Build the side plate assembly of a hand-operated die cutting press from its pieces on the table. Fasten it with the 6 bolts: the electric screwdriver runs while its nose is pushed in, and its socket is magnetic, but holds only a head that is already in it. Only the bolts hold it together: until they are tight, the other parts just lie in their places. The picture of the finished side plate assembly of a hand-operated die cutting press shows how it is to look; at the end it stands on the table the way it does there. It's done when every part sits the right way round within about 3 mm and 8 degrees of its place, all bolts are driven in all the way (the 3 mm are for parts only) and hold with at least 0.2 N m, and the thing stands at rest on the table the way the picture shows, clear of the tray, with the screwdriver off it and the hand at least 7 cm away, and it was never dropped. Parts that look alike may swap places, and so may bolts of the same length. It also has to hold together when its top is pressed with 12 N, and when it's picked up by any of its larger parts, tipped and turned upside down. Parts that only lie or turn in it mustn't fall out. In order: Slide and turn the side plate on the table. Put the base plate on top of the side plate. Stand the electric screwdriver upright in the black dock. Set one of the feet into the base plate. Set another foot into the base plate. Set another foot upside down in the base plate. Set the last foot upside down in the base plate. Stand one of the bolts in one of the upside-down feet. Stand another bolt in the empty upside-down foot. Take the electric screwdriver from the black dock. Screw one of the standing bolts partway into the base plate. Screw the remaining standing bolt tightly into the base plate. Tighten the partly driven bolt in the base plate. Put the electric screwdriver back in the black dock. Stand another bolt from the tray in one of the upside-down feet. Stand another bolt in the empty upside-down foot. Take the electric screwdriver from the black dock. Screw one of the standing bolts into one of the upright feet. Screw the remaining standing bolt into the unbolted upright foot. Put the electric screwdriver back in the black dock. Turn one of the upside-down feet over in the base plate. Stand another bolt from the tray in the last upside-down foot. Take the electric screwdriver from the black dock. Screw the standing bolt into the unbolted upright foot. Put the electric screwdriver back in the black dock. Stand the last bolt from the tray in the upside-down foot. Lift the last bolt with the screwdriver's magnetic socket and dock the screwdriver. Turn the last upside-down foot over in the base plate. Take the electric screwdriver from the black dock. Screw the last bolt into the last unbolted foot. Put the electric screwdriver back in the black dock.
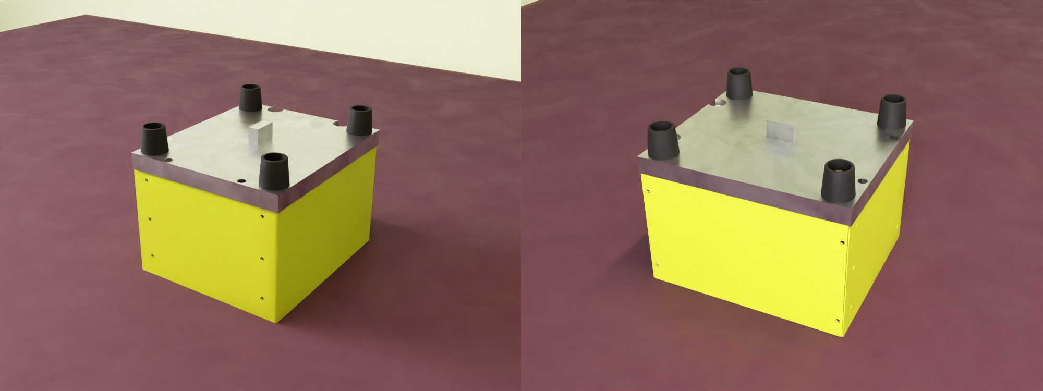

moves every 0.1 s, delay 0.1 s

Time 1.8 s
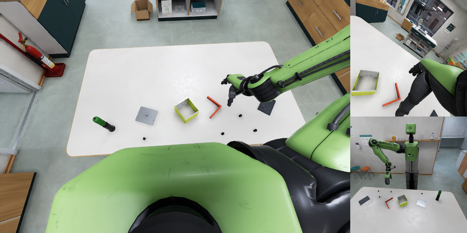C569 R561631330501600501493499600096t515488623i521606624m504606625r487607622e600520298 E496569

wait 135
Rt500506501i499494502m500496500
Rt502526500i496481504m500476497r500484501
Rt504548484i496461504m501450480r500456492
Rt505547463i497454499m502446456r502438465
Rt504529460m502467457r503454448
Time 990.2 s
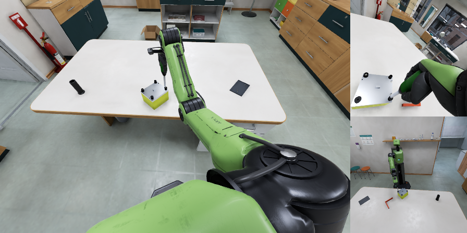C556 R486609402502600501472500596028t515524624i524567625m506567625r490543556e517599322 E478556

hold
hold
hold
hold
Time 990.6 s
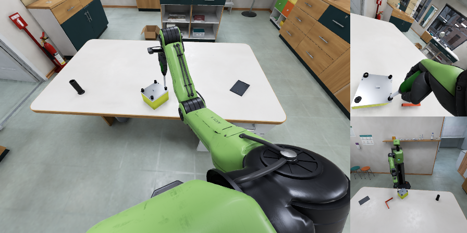C556 R486609402502600501472500596028t515524624i524567625m506567625r490543556e517599321 E478556

R501500500
R501498500
R500496500500499499500
R500493500
R500490500
R500487501t503533488
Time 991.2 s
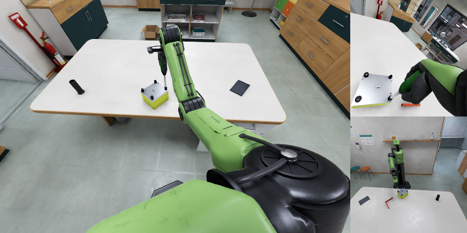C556 R486608401502600500471500596028t515524624i524567625m506567625r490543556e516598321 E478556

R501487503m499486494
R502488504
R502492504500501500500
R501494503
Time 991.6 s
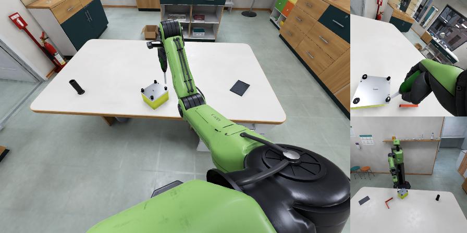C556 R486604403503600501471500596028t515524624i524567625m505567625r490543556e516595323 E478556

hold
hold
hold
hold
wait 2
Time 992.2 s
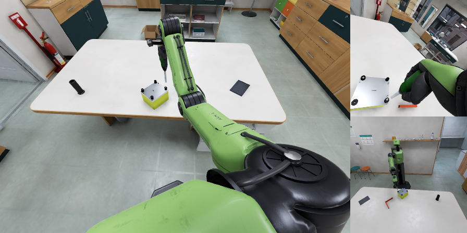C556 R486602403502600501472500596028t515524624i524567625m505567625r490543556e516594324 E478556

hold
Rt504533488
hold
hold
hold
hold
Rt503533488
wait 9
Ri497483495
hold
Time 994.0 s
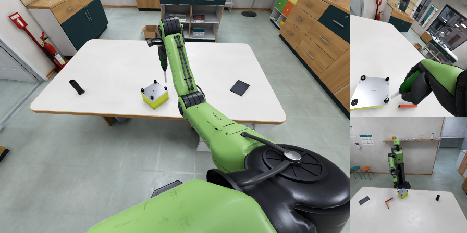C556 R486603403502600501472500596028t515524624i524567625m505567625r490543556e516594324 E478556

hold
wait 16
R499499499t502533488
R497501498501499500500m501486494
R494504495501498500500
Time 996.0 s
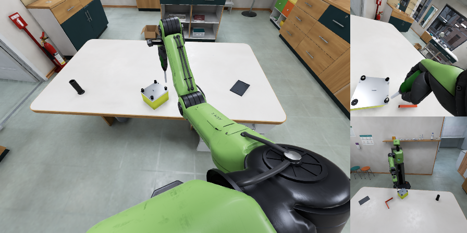C556 R486603403502600501472500596028t515524624i524567626m505567625r490543556e516594324 E478556

R492506493500497500500
R492506494t503533488
R493507495500498500500
R496507497
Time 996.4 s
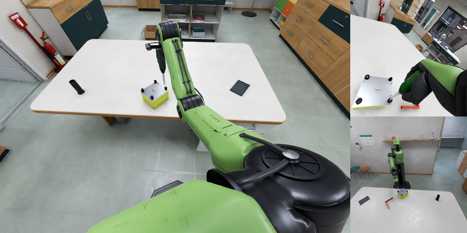C556 R483605401502600501469500595028t514524624i524567626m506567625r490543556e515597322 E478556

R498507498t504533488
R499504499
R499502500
R500500500
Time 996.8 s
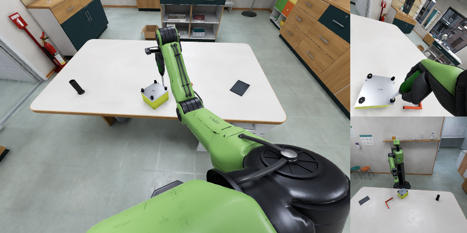C556 R482609401502600501468499595028t515524624i524567626m507567625r490543556e515599321 E478556

hold
hold
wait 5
Rt504533488
hold
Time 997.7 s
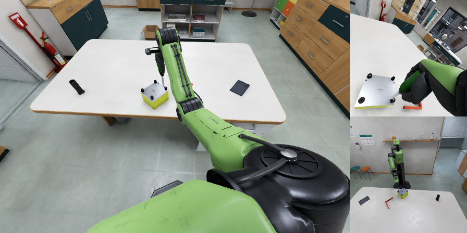C556 R482609401502600501468499595028t515524624i524567626m507567625r490543556e515599321 E478556

hold
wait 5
R501499499
R502499499
hold
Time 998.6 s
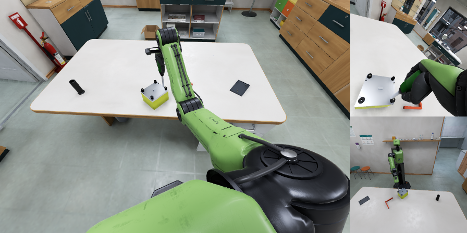C556 R482609401502600501468499595028t515524624i524567626m507567625r490543556e515599321 E478556

R501498500
R501498500t504533488
R502498500
hold
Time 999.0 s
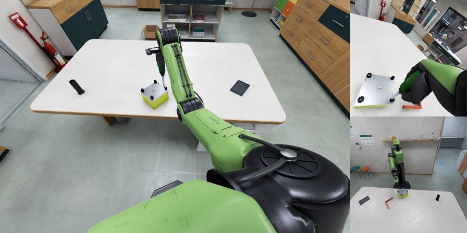C556 R483609401502600501468499595028t515524624i524567626m507567625r490543556e515599321 E478556

R501498499500500500500
hold
R501499500
R501499500
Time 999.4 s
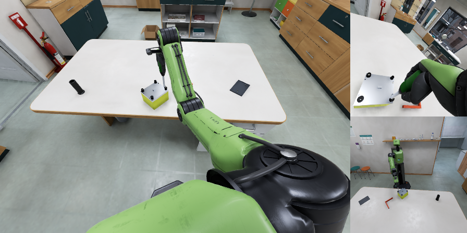C556 R484609401503600501468499595028t515524624i524567626m507567625r490543556e515599321 E478556

hold
R501499500500500500500
hold
R500499500
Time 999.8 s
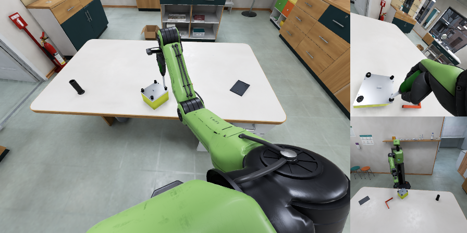C556 R484609401503600501468499595028t516524624i524567626m507567625r490543556e516599321 E478556

hold
hold
hold
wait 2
R500498500
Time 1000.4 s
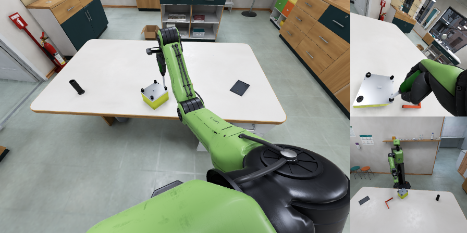C556 R484609401503600501468500595028t516524624i524567626m507567625r490543556e516599321 E478556

R500496500
R500493500500501500500
R501490501500502501500
R503488502
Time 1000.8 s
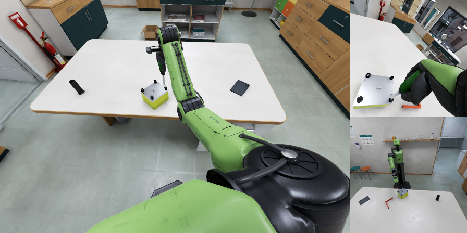C556 R484608401502600501469500595028t516524624i524567626m507567625r490543556e515598321 E478556

R506488504500502500500t503533488
R506489504500502500500
R504492503
R502495501500501500500
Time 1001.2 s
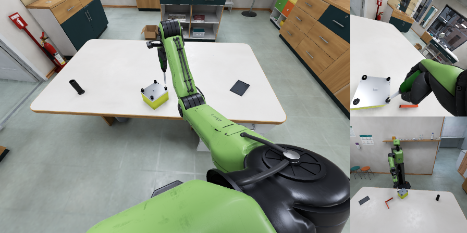C556 R486604403502600501472500596028t516524624i524567626m507567625r490543556e516595323 E478556

hold
R500498500
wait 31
Rt502533488
hold
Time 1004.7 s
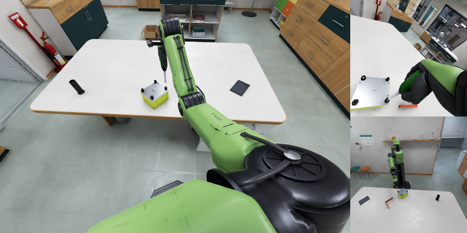C556 R486603403502600501472500596028t516524624i524567626m507567625r490543556e516595324 E478556

hold
Rt503533488
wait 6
Rt504533488
hold
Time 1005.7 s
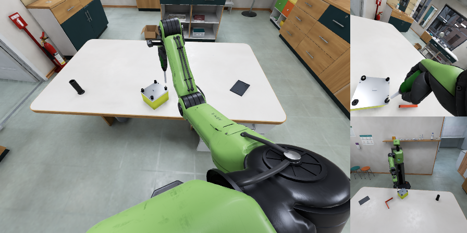C556 R486603403502600501472500596028t515524624i524567626m507567625r490543556e516595324 E478556

hold
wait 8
Rm499486494
R500502498
R499505497
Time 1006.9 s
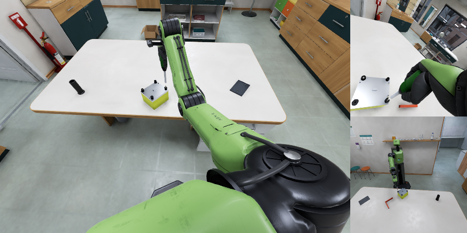C556 R486603403502600501472500596028t515524624i524567626m506567625r490543556e516595324 E478556

R499507498
R499506499
R499506499
R499504499
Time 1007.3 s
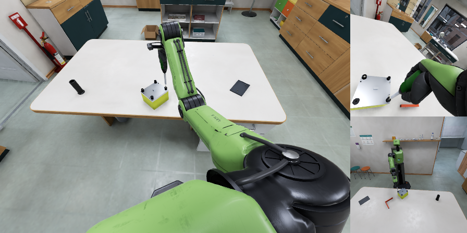C556 R486606403502600501472500596028t515524624i524567626m506567625r490543556e516597323 E478556

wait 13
Rt503533488
hold
hold
Ri498483494
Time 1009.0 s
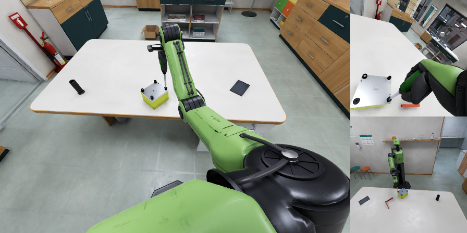C556 R486607403502600501472500596028t515524624i524567626m506567625r490543556e516597322 E478556

hold
hold
Ri498484495m500486495
hold
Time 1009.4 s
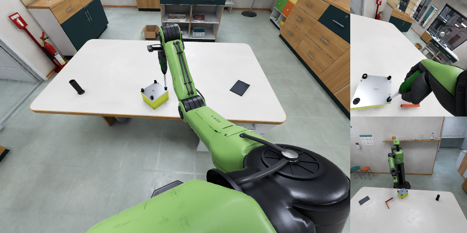C556 R486607403502600501472500596028t515524624i525567625m506567625r490543556e516597322 E478556

Ri497484495
Rm499486494
hold
R500499500
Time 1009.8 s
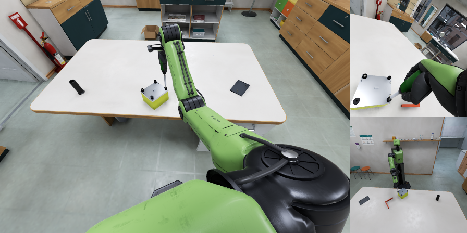C556 R486607403502600501472500596028t515524624i525567625m505567625r490543556e516597322 E478556

hold
R500500500
hold
R500501499500500500500
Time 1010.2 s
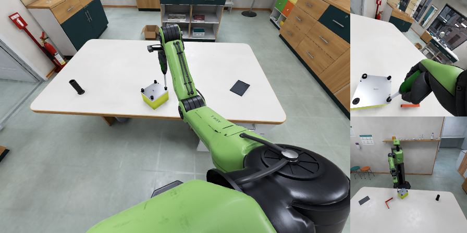C556 R486608403502600501472500596028t515524624i524567625m505567625r490543556e517597322 E478556

R499502499
R499503499
R500503499
R501505500
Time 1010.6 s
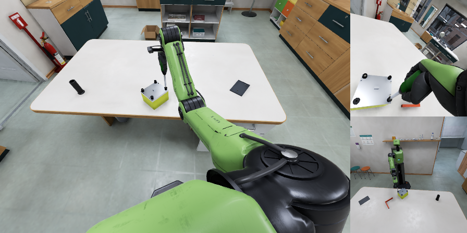C556 R486609403502600501472499596028t515524624i524567625m505567625r490543556e517598322 E478556

R501507500
hold
hold
R500501501
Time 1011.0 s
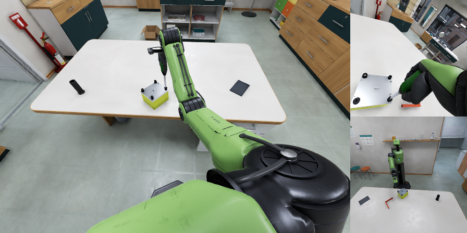C556 R486609403501600501472499596028t515524624i524567625m505566625r490543556e517599322 E478556

R500498501
hold
hold
hold
hold
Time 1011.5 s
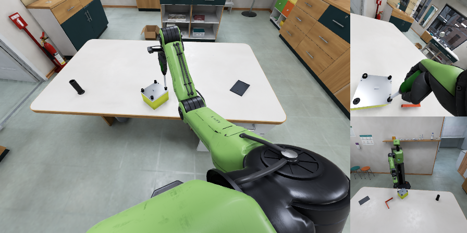C556 R485609403502600501472500596028t515524624i524567625m505566625r490543556e517598322 E478556

hold
R501500500
R501500499
hold
R500500499
R500500499
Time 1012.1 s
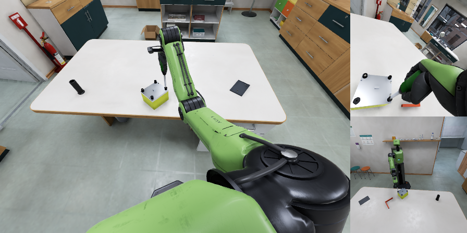C556 R486609403502600501472500596028t515524624i524567625m505567625r490543556e517598322 E478556

hold
R501500499
hold
R500500499
R500500499i497483494
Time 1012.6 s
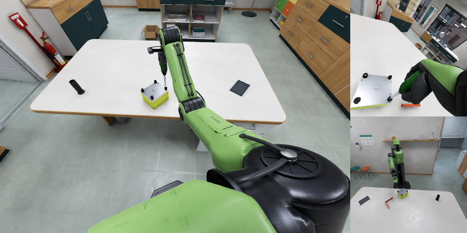C556 R486609402502600501472499596028t515524624i524567625m505567625r490543556e517599322 E478556

R500501498
hold
hold
Rm501487495
